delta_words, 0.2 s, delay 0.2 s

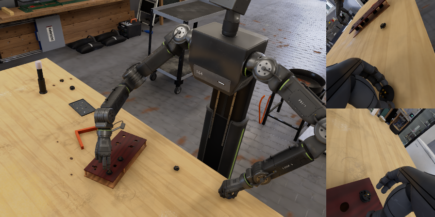R -167 938 918, -2 100 -2, 10 -2 -99, 42, tips 12 12 105, 20 67 105, 5 67 105, -8 34 55, -18 33 50. L 353 1014 842, -1 100 0, 99 1 -16, 26, tips 13 -13 105, 20 -52 105, 5 -51 106, -8 -34 49, -18 -33 44. Base. Camera 1787, 4 57 82, 100 -8 0

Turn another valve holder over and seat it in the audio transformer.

R right 0t501501500i500500500m500500500r500500499l500500500 L left 1 up 19 away 1 tipaway 0 close 15t501492499i499504499m500505499r500499501l500499501 B500500500
